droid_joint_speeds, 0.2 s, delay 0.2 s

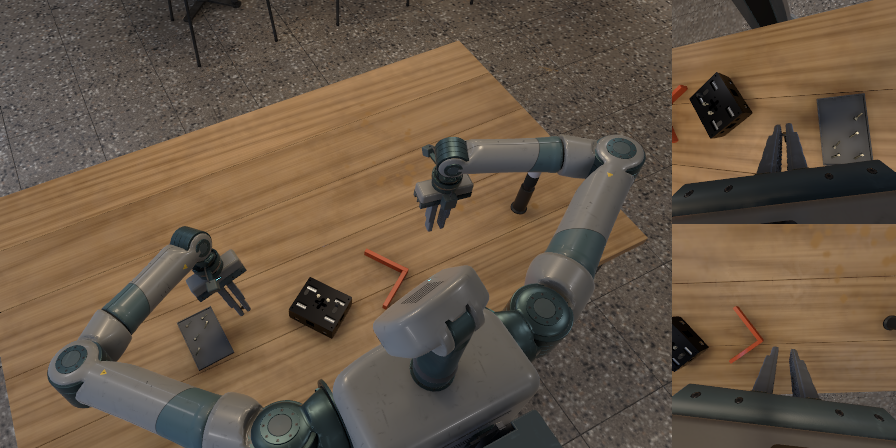R joints 93 64 -96 127 89 -86 -107, 473 -329 177, 0 0 -100, -17 -98 0, 21. L joints 72 45 -84 104 -84 83 -118, 519 190 80, -26 -24 -94, -13 97 -21, 8. Torso joints 696. Base. Camera -162 278 1403, 50 -26 -83, -45 -90 1

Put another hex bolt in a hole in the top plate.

[0.00, 0.00, 0.00, 0.00, 0.00, 0.00, 0.00, 0.83, -0.17, -0.45, 0.12, -0.75, 0.69, 0.14, 0.31, 1.00, 0.000, 0.000, 0.000, 0.00]
